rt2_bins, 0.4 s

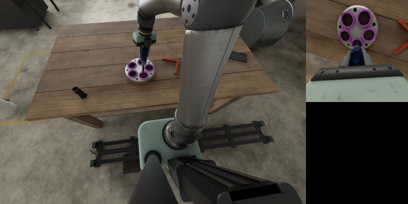R 495 130 192, -5 14 -99, 34 -93 -15, 33. Base. Camera -9 142 631, 40 -5 -91, -13 -99 0

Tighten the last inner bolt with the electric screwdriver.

0 136 149 130 101 119 129 201 128 128 128
